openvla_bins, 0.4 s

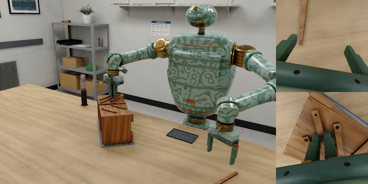R -140 20 1353, -2 95 31, 84 18 -51, 10. L 340 259 973, -2 95 32, -57 -27 78, 100. Base. Camera 626, 2 -95 -32

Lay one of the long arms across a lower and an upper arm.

128 127 128 127 128 129 56 128 128 128 128 128 128 231 128 128 128
